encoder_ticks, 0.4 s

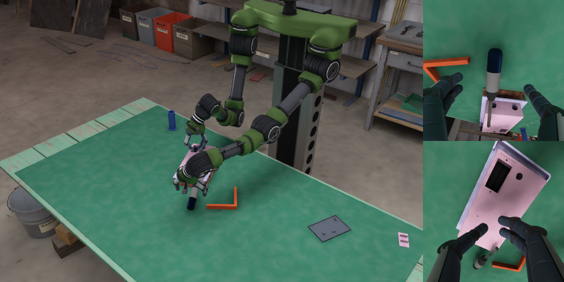R joints -17 13 121 -29 -102 -147, 520 -140 143, 0 0 -100, -87 49 0, 18, tips 0 -18 146, 12 16 146, -12 17 146. L joints -9 54 40 42 -81 134, 710 16 95, -31 -17 -94, 49 -87 0, 106, tips 0 62 146, 12 -60 147, -12 -61 147. Torso joints 535. Base. Camera 1633 1004 1231, -61 -57 -55, -68 73 -1
1852,2191,3426,1720,887,371,18,0,-18,146,12,16,146,-12,17,146,1944,2657,2502,2531,1122,3572,106,0,62,146,12,-60,147,-12,-61,147,535,0,0,2048

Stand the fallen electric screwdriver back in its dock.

1852,2191,3426,1721,887,371,18,0,-18,145,12,17,147,-12,17,147,1932,2614,2507,2534,1159,3554,70,0,44,145,12,-40,146,-12,-43,147,535,0,0,2048
